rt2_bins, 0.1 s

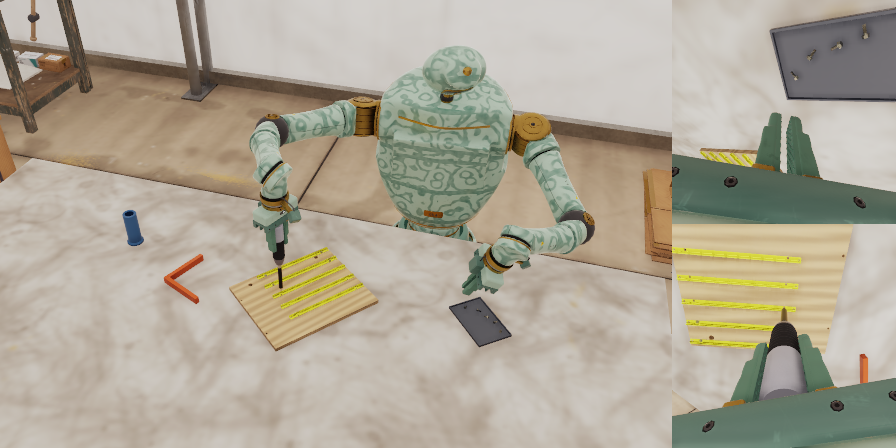R 625 -357 193, 0 0 -100, 89 -46 0, 30. L 571 121 87, -14 -42 -90, 96 16 -22, 8. Base. Camera 1832 58 1240, -77 -17 -61, -22 98 0

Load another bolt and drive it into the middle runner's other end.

0 128 128 128 128 128 128 207 129 138 125 132 117 96 234 128 128 128
